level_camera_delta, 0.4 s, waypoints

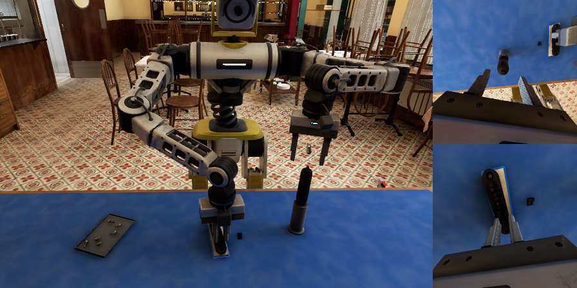R 21 553 554, 0 100 1, 98 0 18, 17. L 245 343 625, 0 100 0, -95 0 30, 62. Base. Camera 588, 1 44 90, 100 -2 0

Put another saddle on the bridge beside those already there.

R501502500500500500497 L500500500 B500500500
